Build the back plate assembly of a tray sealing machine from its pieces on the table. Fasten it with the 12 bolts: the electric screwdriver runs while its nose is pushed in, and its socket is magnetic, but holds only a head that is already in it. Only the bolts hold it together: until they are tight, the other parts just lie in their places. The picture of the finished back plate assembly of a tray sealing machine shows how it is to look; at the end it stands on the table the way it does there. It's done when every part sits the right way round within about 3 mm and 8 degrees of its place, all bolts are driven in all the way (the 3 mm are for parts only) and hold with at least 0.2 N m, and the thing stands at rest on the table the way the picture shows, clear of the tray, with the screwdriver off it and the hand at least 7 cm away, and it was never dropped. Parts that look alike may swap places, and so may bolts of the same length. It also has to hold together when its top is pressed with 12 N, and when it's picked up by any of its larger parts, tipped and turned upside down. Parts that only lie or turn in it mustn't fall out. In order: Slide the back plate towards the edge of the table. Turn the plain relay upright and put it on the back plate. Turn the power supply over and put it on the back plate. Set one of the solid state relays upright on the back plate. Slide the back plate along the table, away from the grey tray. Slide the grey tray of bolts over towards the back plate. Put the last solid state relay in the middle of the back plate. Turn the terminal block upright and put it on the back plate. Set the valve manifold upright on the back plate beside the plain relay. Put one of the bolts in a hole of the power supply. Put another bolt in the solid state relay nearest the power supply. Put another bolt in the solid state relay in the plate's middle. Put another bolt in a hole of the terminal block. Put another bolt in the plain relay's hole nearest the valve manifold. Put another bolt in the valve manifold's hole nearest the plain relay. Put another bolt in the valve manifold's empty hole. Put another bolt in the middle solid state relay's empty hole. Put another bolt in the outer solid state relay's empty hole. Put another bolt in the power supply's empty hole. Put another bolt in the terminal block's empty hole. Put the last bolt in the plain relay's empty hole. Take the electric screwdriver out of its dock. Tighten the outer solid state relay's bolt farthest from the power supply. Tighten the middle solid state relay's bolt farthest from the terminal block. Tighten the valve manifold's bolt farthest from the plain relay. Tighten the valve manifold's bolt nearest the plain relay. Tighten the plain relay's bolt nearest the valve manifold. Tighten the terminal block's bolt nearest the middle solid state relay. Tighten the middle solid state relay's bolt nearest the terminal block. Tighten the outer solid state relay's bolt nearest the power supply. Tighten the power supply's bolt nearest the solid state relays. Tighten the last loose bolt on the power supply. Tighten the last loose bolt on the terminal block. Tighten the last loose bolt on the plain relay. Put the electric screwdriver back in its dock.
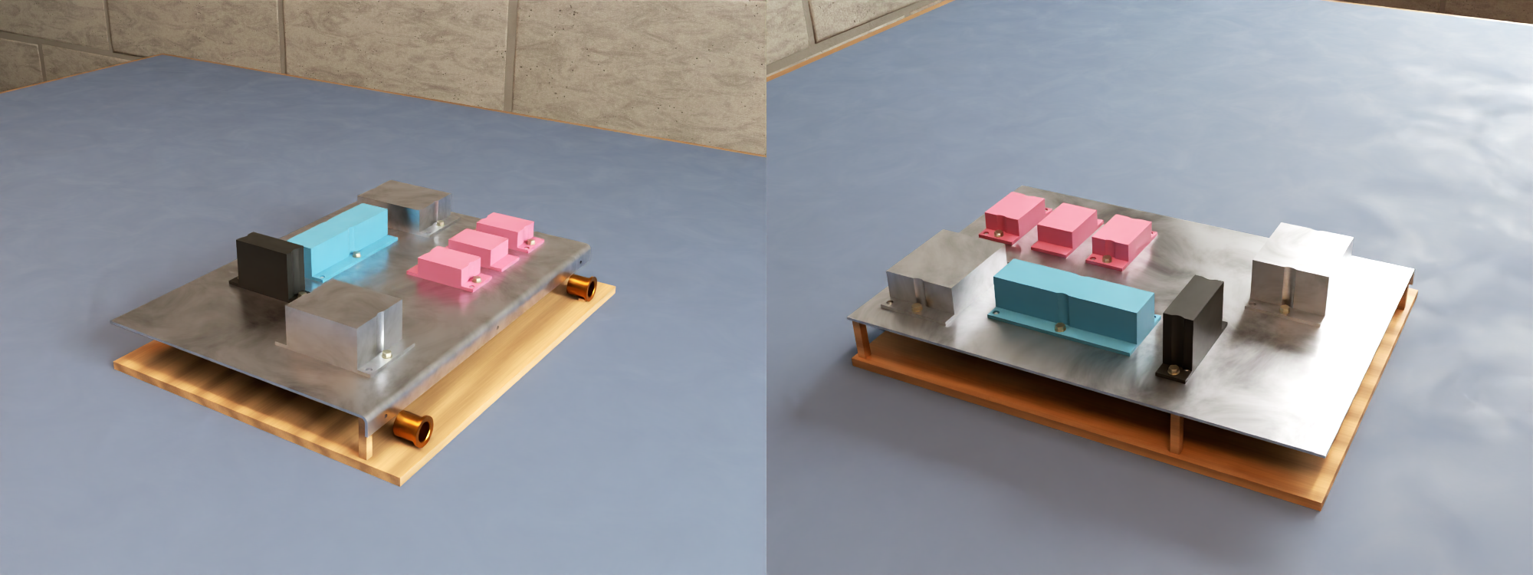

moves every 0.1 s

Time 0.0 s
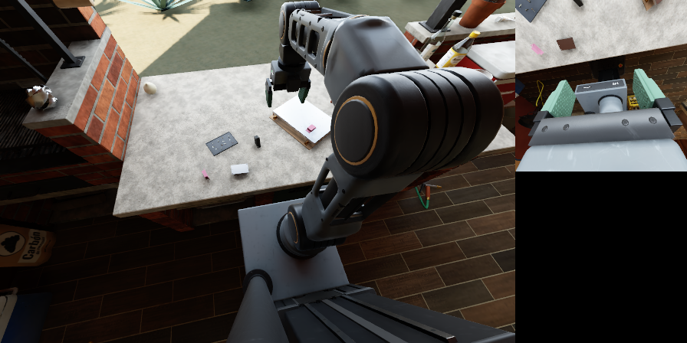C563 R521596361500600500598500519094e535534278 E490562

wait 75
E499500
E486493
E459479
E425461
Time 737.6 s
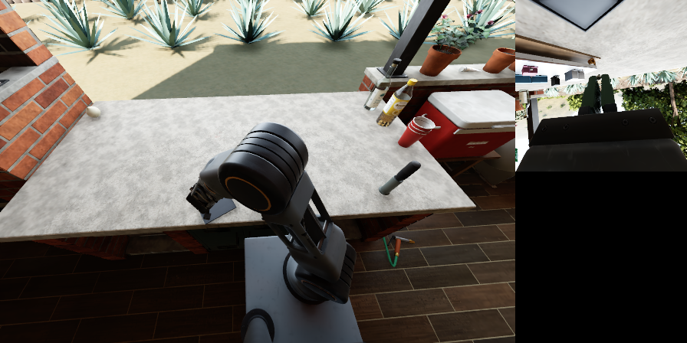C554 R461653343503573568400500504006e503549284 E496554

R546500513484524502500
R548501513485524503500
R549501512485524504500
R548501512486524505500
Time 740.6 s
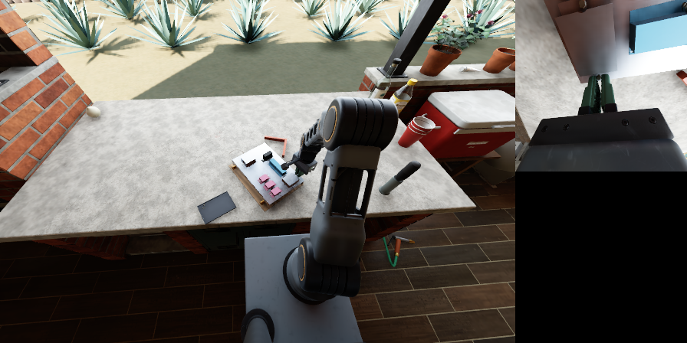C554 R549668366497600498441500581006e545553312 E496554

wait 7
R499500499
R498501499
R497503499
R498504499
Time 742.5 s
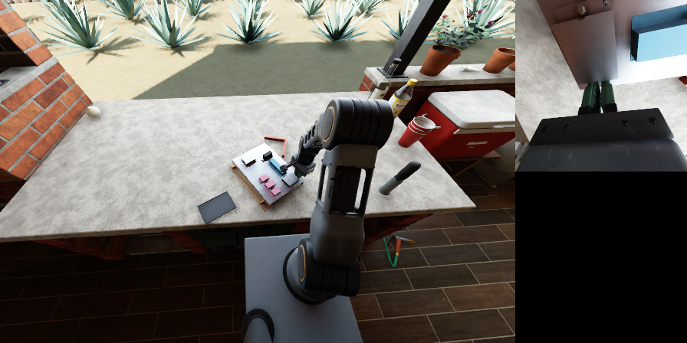C554 R548670365497600498441500581006e545555314 E496554

hold
hold
hold
hold
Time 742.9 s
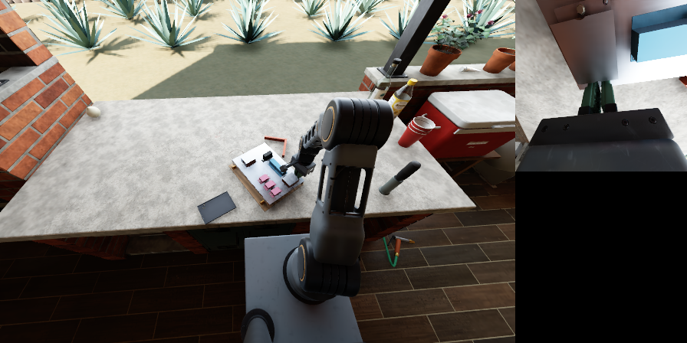C554 R548671365497600498441500581006e545555314 E496554

R500500500500500500514
R500500500500500500505
hold
hold
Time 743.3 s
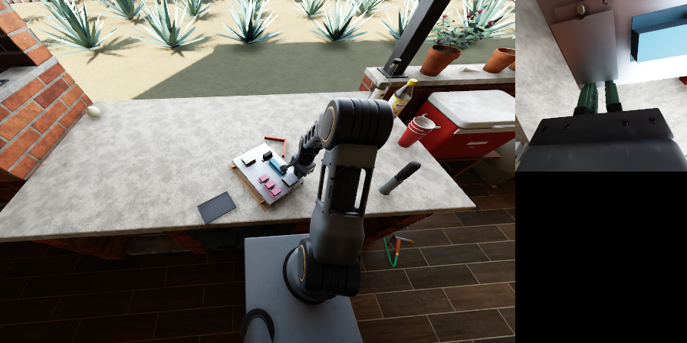C554 R548671365497600498441500581019e545555314 E496554

hold
R500499500
R500497500500500500515
R500495500
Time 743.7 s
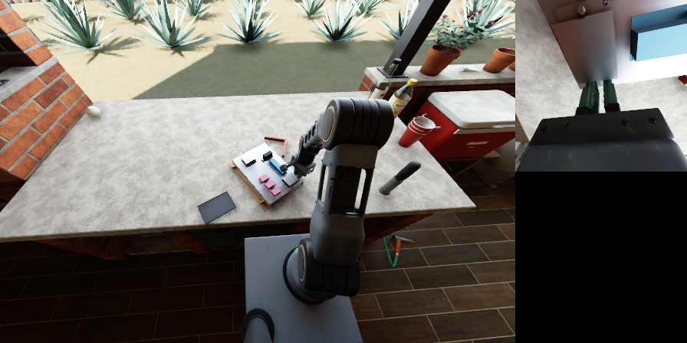C554 R548670365497600498441500581011e545554313 E496554

R501494501
R501493501
R501494501
R500496500
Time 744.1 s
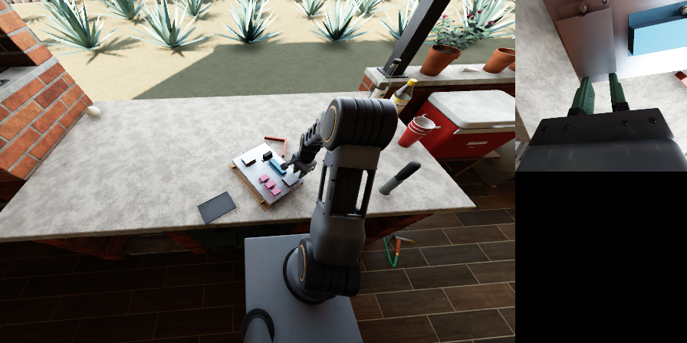C554 R549667366497600498441500581027e545553312 E496554

hold
hold
hold
hold
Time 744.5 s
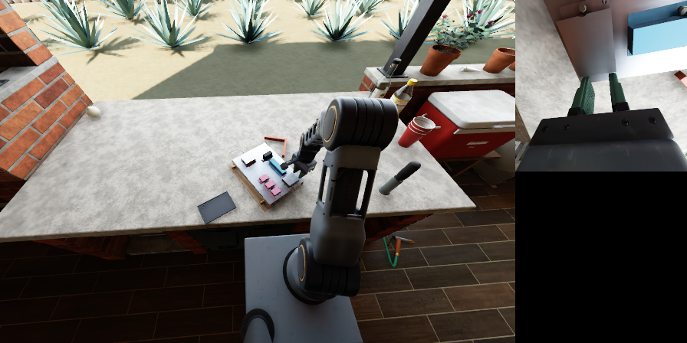C554 R548667366497600498441500581027e545553312 E496554

hold
hold
hold
hold
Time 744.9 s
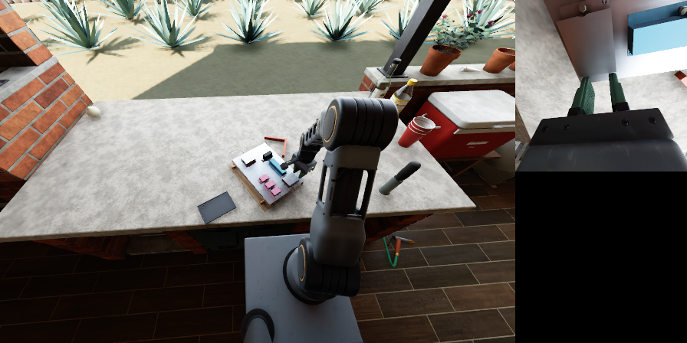C554 R548667366497600498441500581027e545553312 E496554

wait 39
R500499500
R500497500
R500492500
R499487500
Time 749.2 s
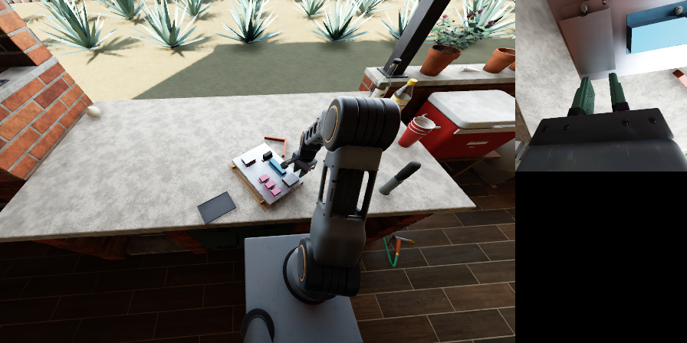C554 R548665366497600498441500581027e544552311 E496554

R495483499
R489483496500502500500
R480487494500503500474
R470493491500505500500
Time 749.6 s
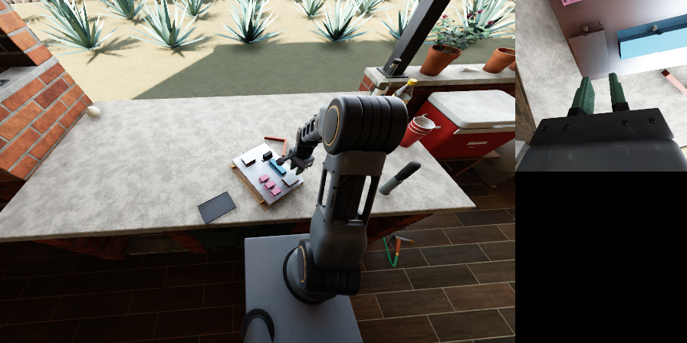C554 R544659364498600498443500582027e542549306 E496554

R462498489500506500500
R459500488500506500500
R458502487500506500500
R457502487501507500500
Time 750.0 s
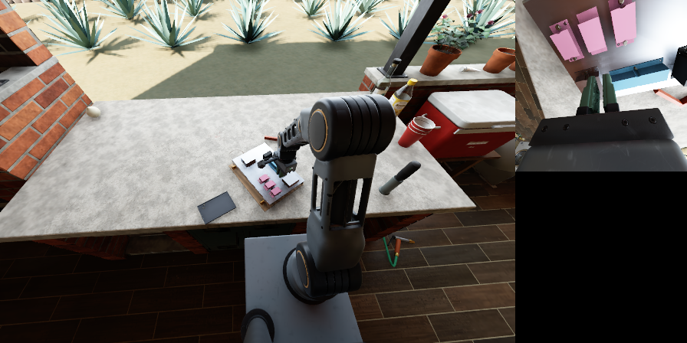C554 R524659358498600498452501588005e535547302 E496554

R457501487500507500500
R457502487500506501500
R456503487500506501500
R456502486500507500500
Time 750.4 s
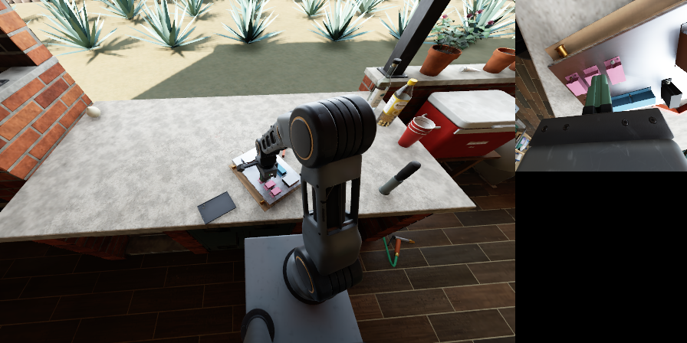C554 R505659352498600499461500592000e527546300 E496554

R457503487500507500500
R458504487500506500500
R458506488500506500500
R457508488500506500500
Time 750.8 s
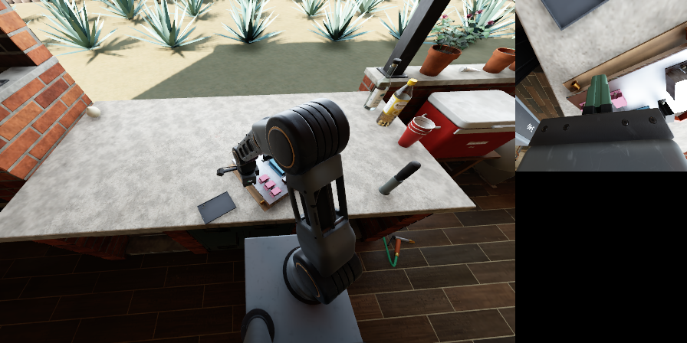C554 R489661347499600500469500595000e519548299 E496554

R458510488500506501500
R458510488500506501500
R458511488500507500500
R458511488500507500500
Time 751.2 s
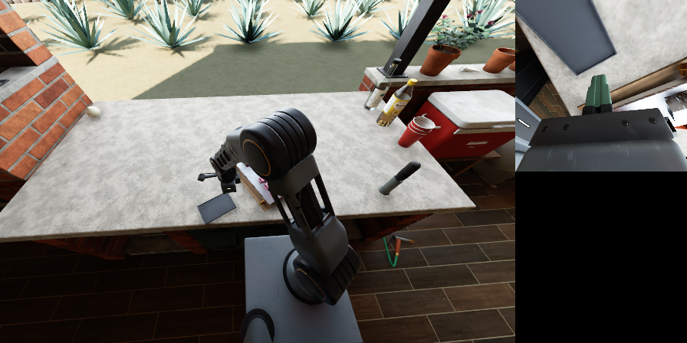C554 R470666341500600500478500598000e508553299 E496554

R458511488500506500500
R458510487500506500500
R458511487500506500500
R458511488500506501500
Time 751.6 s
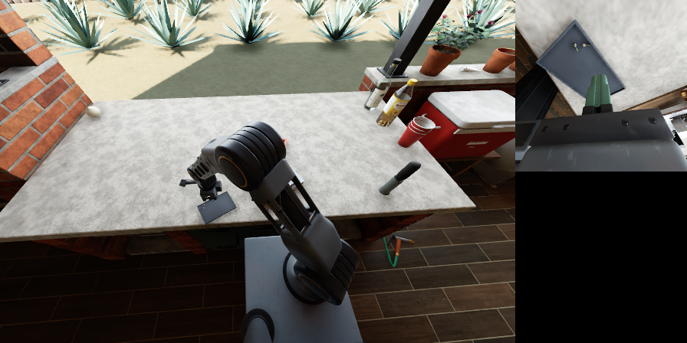C554 R450671335500600500489500599000e497559298 E496554

R462511490500506501500
R469511491500505500500
R479510493500503500500
R488507497
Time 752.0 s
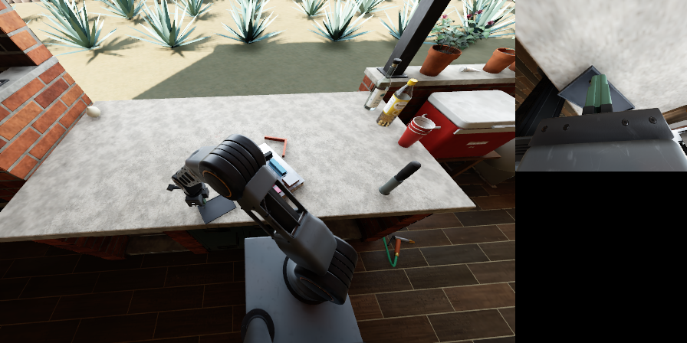C554 R438676331501600500495500600000e489566297 E496554

R494504499500501501500
R498502500
hold
hold
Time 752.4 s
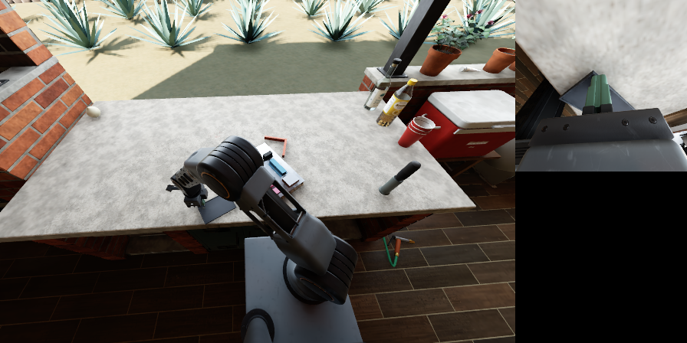C554 R437676331500600500496500600000e488567297 E496554

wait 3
R500501500
R500503500
R500504500
R500503500
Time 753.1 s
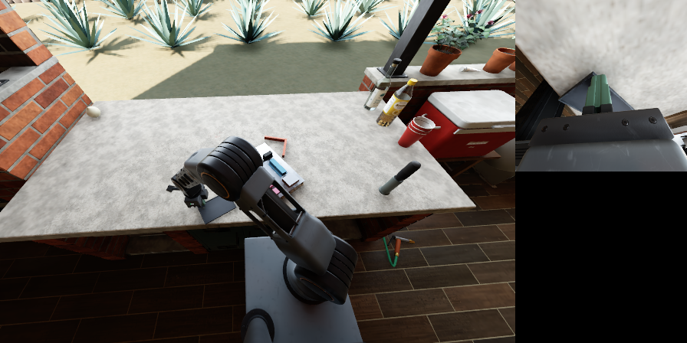C554 R437677331500600500496500600000e487568298 E496554

R500502500
R500502500
hold
R501502500
